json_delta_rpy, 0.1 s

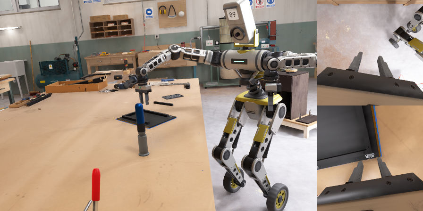R 531 -445 64, 0 0 -100, 11 -99 0, 42. L 354 353 123, -1 0 -100, -85 -52 1, 45. Base. Camera 1554 1046 521, -59 -77 -26, -78 62 -8

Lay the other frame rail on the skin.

{"right": {"position": {"x": -0.1, "y": 0.5, "z": 3.0}}}
